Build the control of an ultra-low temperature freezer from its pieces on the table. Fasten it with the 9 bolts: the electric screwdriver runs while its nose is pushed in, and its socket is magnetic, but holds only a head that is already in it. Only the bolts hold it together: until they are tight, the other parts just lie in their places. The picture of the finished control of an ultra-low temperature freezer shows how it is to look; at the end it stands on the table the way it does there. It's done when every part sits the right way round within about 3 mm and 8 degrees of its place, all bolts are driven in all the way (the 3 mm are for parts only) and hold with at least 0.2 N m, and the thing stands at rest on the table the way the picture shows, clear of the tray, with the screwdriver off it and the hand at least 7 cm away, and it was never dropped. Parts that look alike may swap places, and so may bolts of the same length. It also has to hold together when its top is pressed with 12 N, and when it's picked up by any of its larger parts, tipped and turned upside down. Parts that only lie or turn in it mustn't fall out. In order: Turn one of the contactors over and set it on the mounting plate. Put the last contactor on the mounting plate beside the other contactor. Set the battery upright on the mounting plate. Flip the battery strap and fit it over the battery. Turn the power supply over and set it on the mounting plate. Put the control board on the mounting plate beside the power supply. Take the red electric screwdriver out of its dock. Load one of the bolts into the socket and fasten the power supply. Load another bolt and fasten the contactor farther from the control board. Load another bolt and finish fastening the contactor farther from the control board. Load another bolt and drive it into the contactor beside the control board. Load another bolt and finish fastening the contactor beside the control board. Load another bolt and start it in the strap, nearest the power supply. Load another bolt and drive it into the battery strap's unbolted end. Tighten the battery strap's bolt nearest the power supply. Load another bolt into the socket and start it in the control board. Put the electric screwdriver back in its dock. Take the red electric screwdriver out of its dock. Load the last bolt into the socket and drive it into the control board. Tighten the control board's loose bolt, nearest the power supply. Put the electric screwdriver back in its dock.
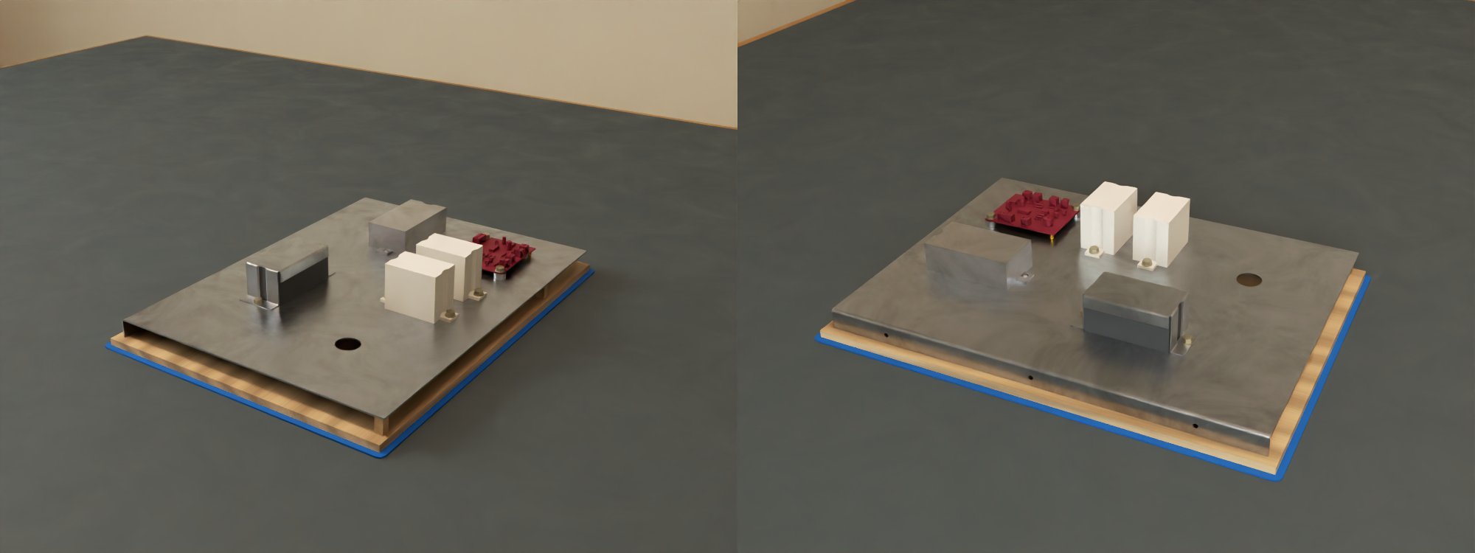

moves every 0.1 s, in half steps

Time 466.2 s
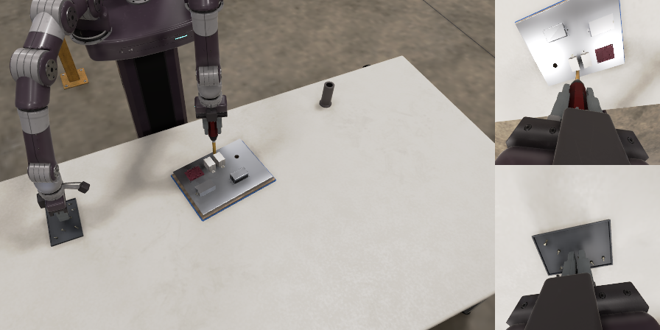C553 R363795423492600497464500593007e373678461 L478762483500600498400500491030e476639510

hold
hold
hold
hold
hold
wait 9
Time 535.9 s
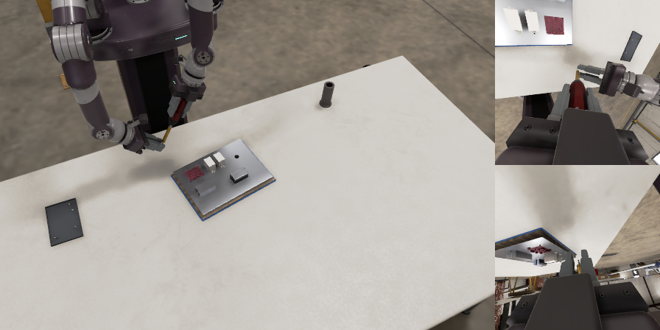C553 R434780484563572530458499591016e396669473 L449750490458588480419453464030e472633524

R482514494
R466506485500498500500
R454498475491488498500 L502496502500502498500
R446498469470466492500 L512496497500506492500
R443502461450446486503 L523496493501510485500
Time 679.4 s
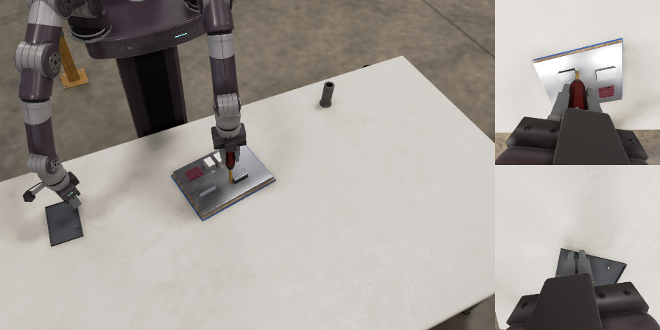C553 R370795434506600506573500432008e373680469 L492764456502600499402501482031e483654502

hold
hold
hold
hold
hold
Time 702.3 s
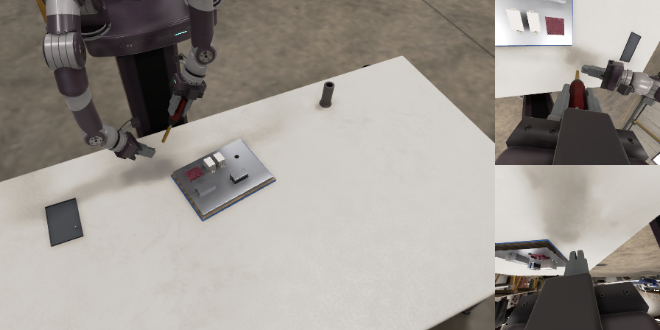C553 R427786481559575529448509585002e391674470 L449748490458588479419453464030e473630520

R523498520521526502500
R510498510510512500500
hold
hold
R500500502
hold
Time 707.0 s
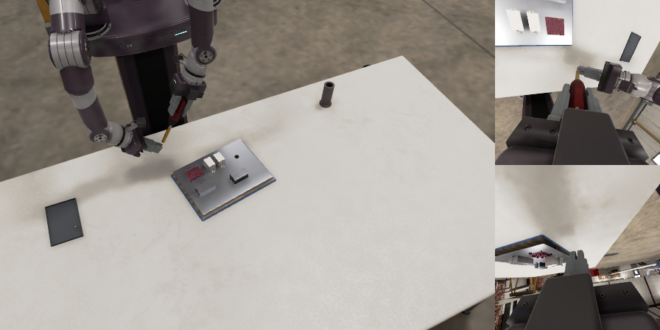C553 R432783483563572530458499591002e394673470 L449748490458588479419453464030e473630520

R510482506
R507486503
R505492503
R505498503
R501498506
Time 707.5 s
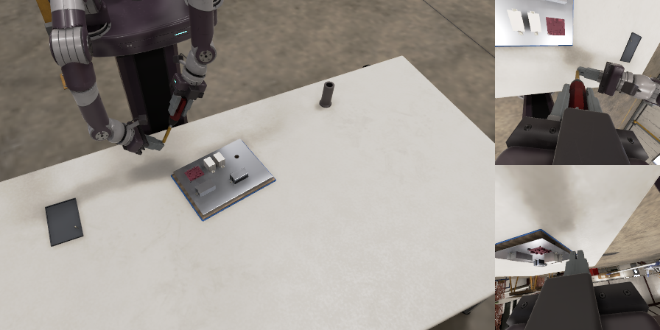C553 R434781484563571530458499591002e396670471 L449748490459589479419454463030e473630520

hold
R497496505
R496496501
R498496498
R502496498
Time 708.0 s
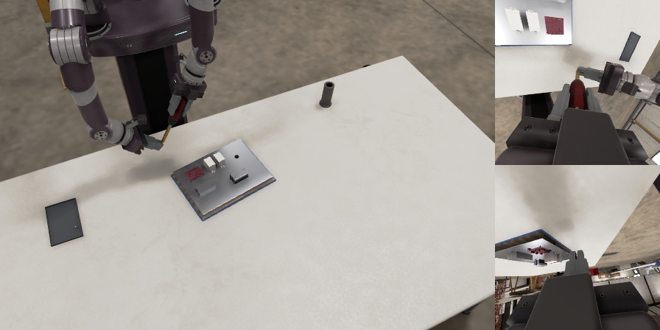C553 R433780483563571530458499591002e395670471 L449748490458588479420453464030e473630520

hold
R504498501
R503498503500500498500
hold
hold
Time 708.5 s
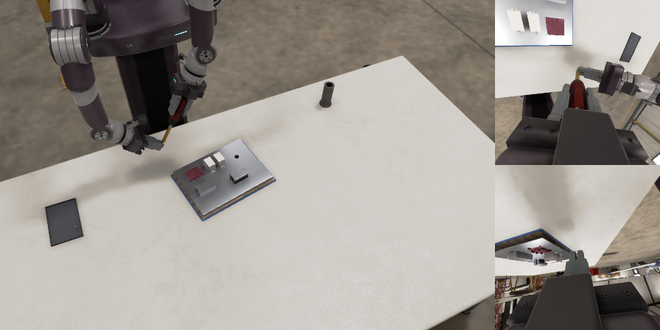C553 R433780483564571530458499591002e395670471 L449748490458588479419453464030e473630520

R503498503
R503498505
hold
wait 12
R502496502
R505492503
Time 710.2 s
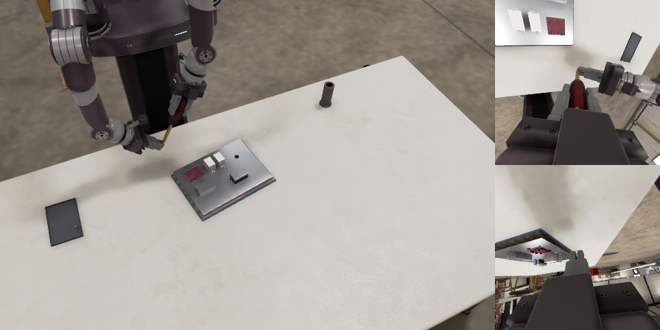C553 R434780484563571530458499591002e396670471 L450748490459589479419454463030e473630520

R505488505
R505488505
hold
R500498502
R496502499
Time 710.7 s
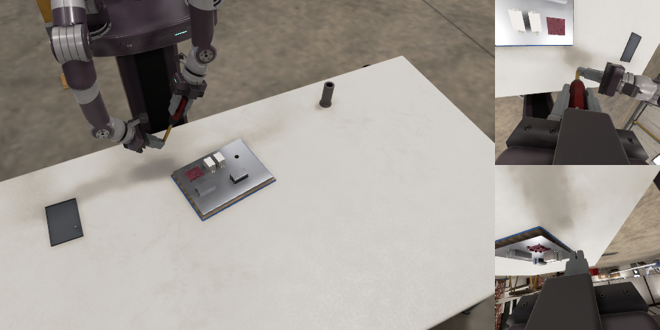C553 R434779484563571530458499591001e396669471 L450748490459589479419454463030e473630520

hold
R498500502
hold
hold
hold
hold
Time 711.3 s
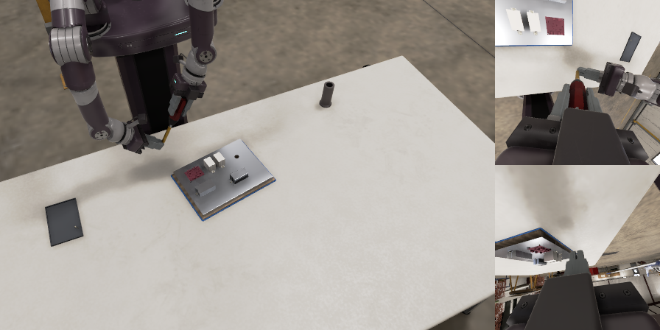C553 R434780484564571530458499591001e395670471 L449748490458589479419454464030e473630520

R500498502
hold
hold
hold
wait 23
R500500502500500500514
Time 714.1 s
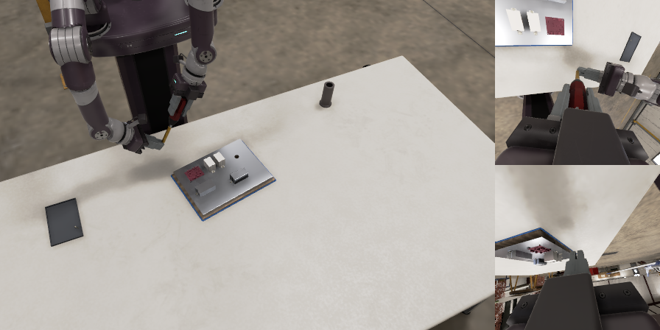C553 R434780484564571530458499591002e395670471 L449748490458589479419453464030e473630520

hold
hold
hold
hold
hold
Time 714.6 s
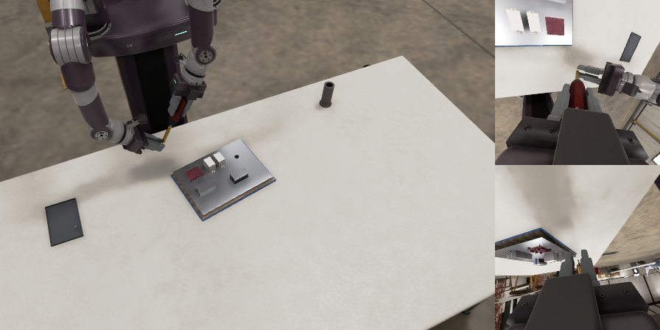C553 R434780484564571530458499591016e395670471 L449748490458588479419453464030e473630520

hold
hold
hold
R496506499
R487514495
R471510488500498500500
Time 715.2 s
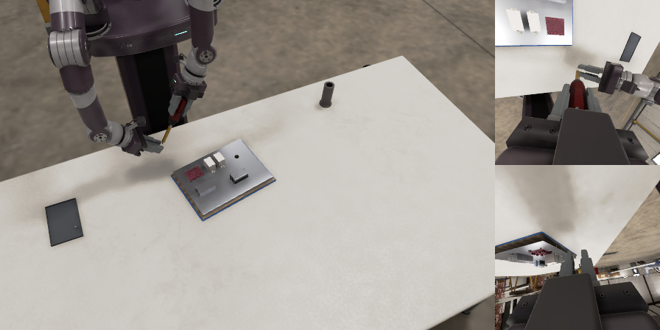C553 R432782483564571530458499591016e394672470 L449748490458588479419453464030e473630520

R456500477496494501503 L500498500
R447498454473476498500 L504496489501506494500
R442502433450456495495 L509496474501512485500
R440504421438442495500 L510496463500516482500
R439504417436436496500 L513494456500520480500
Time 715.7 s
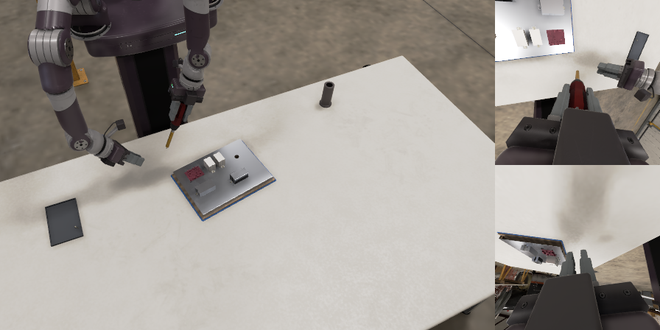C553 R416783467557579523431531565014e384670469 L451748483466593484412463472030e471630517

R441504419438434499500 L514496452502522479500
R441504419439432501500 L514496452502520479500
R441504417441430503500 L512498452502520479500
R441502417444430506497 L512500452502520479500
R515496521512514499500 L499498515499496504500
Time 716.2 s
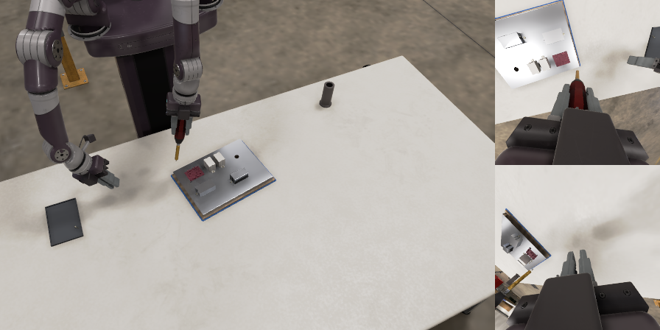C553 R401784446546588512411546500011e377670469 L454749471481598490403480488030e467631510

L494494536
hold
hold
hold
hold
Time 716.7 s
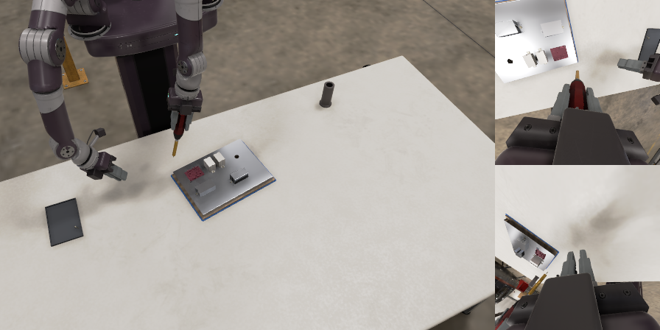C553 R406784453550585516414546522011e379670469 L453748475476596489405475483030e468630512

hold
R486498481484484501500 L505496493499504496500
R462500447462456504500 L510496471501512487500
R444504422450436507500 L513498454502518481500
R441504415449428509503 L513500448504520479500
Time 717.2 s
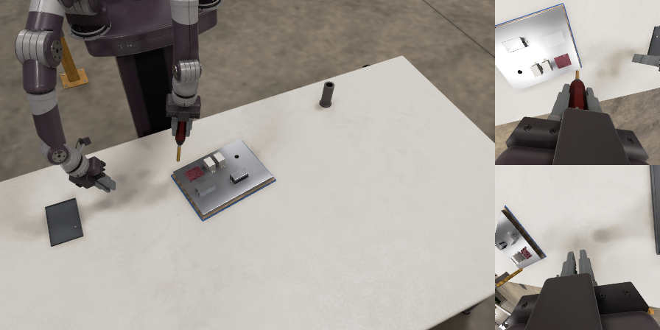C553 R397785441543590508412543479012e376671469 L455749468485599492402485492030e466632510

R441504417452426513500 L511500448504522481500
R441502419452426514495 L512502450504522481500
R442502422454426516500 L514512460504520483500
R442502422457426518500 L513528473503514485500
R449512433465436518500 L509536484500508492500
